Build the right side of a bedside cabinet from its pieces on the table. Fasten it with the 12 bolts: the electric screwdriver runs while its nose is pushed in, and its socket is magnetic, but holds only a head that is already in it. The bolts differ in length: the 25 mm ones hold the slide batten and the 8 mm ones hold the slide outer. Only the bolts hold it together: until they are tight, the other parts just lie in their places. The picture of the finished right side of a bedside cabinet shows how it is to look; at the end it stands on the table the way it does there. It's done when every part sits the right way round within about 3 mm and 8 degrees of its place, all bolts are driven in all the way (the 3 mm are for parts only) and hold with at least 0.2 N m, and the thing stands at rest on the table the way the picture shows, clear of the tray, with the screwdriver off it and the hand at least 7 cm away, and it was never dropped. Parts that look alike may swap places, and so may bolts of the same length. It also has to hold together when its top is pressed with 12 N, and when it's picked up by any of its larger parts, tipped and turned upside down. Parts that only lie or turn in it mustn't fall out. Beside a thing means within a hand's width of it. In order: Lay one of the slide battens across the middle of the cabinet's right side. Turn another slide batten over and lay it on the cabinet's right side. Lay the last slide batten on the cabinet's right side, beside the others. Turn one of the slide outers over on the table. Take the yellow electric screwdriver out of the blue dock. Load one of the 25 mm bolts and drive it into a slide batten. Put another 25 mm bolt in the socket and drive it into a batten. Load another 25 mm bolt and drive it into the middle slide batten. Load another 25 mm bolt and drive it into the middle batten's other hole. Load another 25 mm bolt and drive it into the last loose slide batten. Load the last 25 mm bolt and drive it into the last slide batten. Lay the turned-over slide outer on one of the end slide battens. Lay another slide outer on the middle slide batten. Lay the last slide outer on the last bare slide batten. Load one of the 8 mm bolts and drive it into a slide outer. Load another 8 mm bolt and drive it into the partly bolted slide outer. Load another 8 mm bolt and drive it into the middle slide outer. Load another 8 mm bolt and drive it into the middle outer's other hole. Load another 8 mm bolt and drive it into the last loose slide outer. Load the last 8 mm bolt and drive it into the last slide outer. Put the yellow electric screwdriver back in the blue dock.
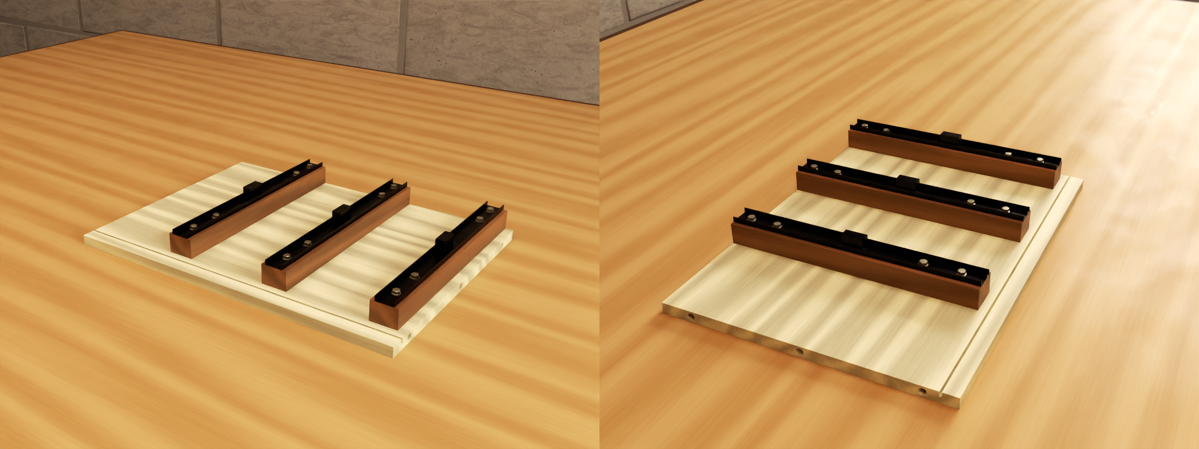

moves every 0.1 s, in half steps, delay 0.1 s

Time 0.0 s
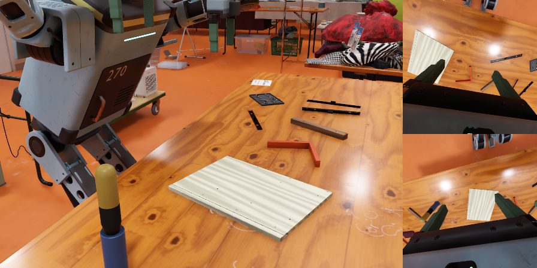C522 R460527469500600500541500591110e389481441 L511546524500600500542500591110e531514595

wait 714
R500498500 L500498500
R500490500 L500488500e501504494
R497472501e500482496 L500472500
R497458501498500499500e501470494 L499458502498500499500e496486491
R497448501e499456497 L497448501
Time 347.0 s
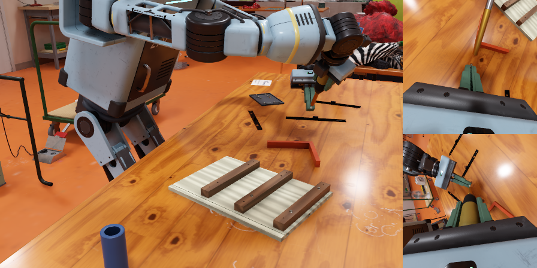C522 R580571516505571570559555441032e500531469 L581599542495576435400500507002e557551650

R502512515
R501508510 L498498499
R500504507
R499502506
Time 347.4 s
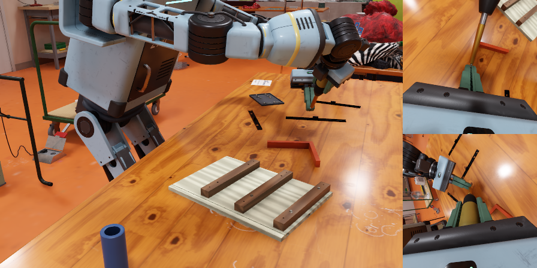C522 R580573518505571570559555441032e501532470 L581599542495576435400500507002e557551650

R500498504
R500498504 L500498500
R502500504
R503502499
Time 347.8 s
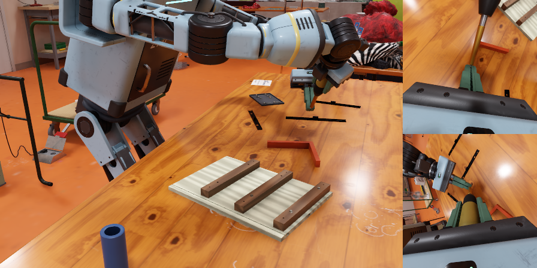C522 R580573519505571570559554440032e501532470 L581599543495576436400500507002e557551650

R501502498
R498504496
R497504498
R496502500500502500500
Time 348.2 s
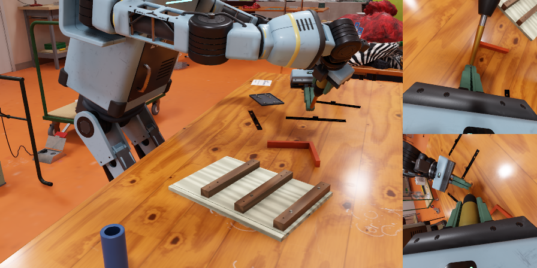C522 R580574518505570571559555441032e501532471 L581599542495576436400500507002e557551650

R498498503
R499496506
R501496505
R502498504501502503500
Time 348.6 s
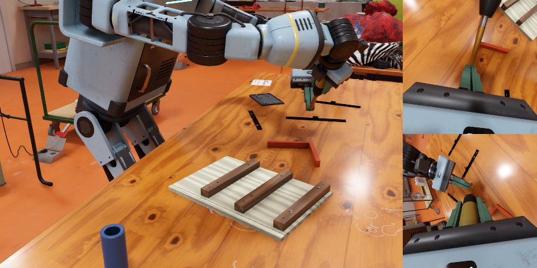C522 R580574519506571570559555440032e500532470 L581599543495576436400500507002e557551650

R503500502502510513500
R502502501503522523500
R499502502503530530500
R499502502504534533500e500490493
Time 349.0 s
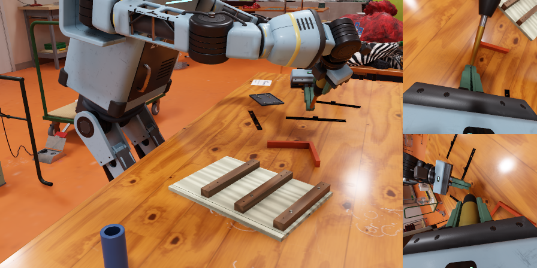C522 R580574519505571570541563434032e501532471 L581599543495576436400500507002e557551650

R501500503503536534500
R500500504502536536500
R500498504502536536500
R500502504502536536500
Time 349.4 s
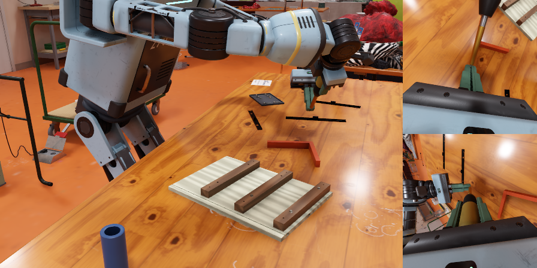C522 R580574519505571570509570429032e501530470 L581599543495577436400500507002e557551650

R500502504502536536500
R500502504502536536500
R500502504502536536500
R501500503503536534500
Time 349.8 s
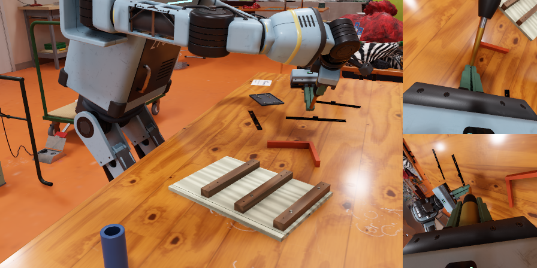C522 R580574519505572570471568432032e501529470 L581599543495577436400500507002e557551650

R501502503503536534500
R501498503501534533500
R501500503501526526500
R499500502501518517500
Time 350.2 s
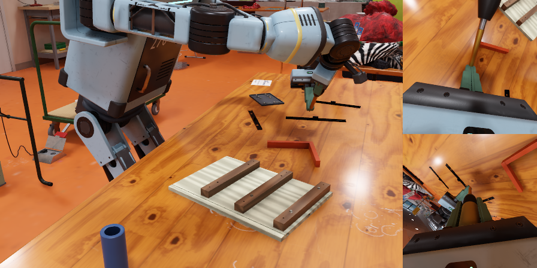C522 R580574519505572569440557445032e501527470 L581599542495576436400500507000e557551650

hold
hold
R501500503
R501500503
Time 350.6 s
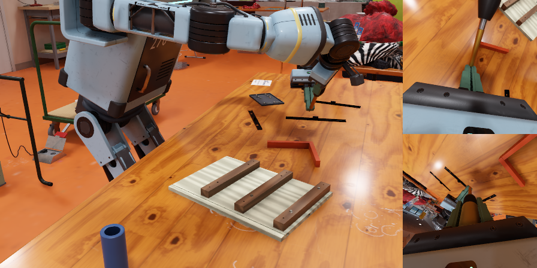C522 R580574519505572569434554449032e501527470 L581599543495576436400500507002e557551650

hold
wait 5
L499498497498500499514
L499500497498500499512
hold
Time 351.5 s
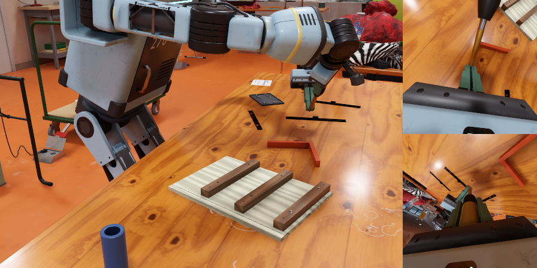C522 R580574520505572569434554448032e501527470 L581599542495576435400500507014e557551650

hold
hold
hold
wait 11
R499496497 L500498504
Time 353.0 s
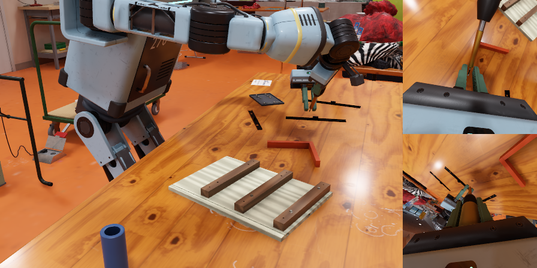C522 R580575520505572569434554448032e501527470 L581599542495576435400500507014e557551650

R497488489 L501490514
R495480478 L501482529502502501495
R489480468497496498500 L498484546505508496500
R481482458489492496500 L492492560509518489500
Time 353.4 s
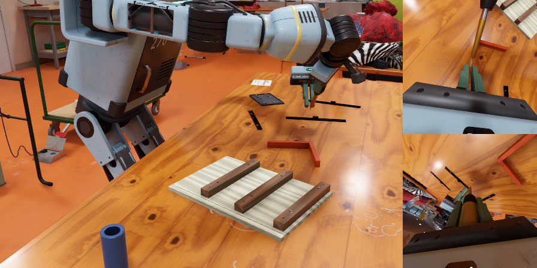C522 R579572515505573569435554447032e500525467 L581596548495577436400501510007e556549655

R468488445479486492500 L483506578516530482500
R455492431472480488500 L477514592521538477500e490468552
R445494417468476488500 L477518600524542475500
R441494408465474488500 L478520606525544473500
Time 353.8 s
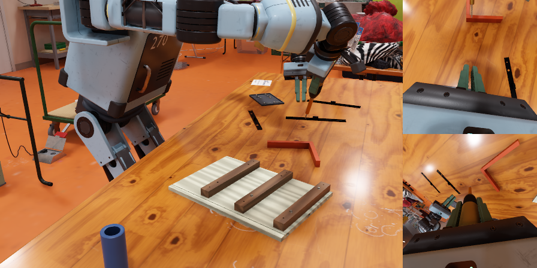C522 R571570503503583556445548432032e495521460 L578598565493585448406512532007e555545664

R441494408465472488500 L477520608526546476500
R442492411464472490500 L477518608527548479500
R443490409465470493500 L475520607526550481500
R444488410466470494500e452466467 L476520605525550482500
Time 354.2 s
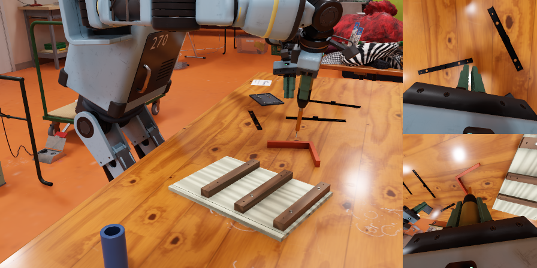C522 R559569483501595532465530411032e484514449 L573602588495594467426519565007e549538676

R444490410465470495500 L478518606526550488500
R444492415467472496500 L478514606526550488500
R453502427472476497500 L477514603525550489500
R465514446479482499500 L478518594524546491500
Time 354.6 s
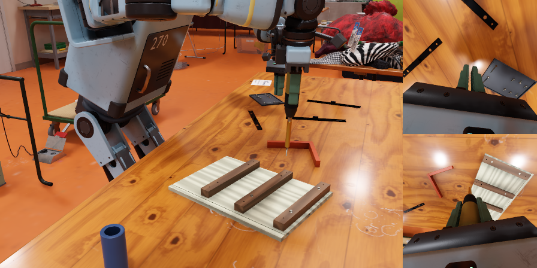C522 R547567464501600507486507401032e473508442 L568606611496599487458511590007e542533686

R482522472488490500500 L483528571519534493500
R494522491 L488538547512522496500
R500512500 L495536523508512498500
R500502500 L500526507
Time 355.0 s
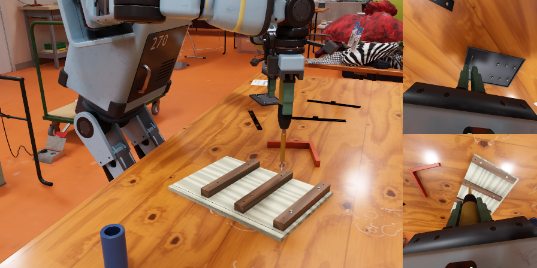C522 R543572459501600500493500400032e468509440 L565613625500600500481500598007e537531692

L500512500500500500500
hold
L500500500
hold
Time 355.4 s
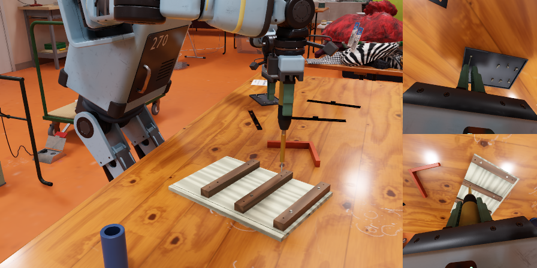C522 R543572459501600500493500400032e468509440 L565615625500600500481500598007e537532691

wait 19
L498500499500500500505
L494502499
L492504498
L491504499
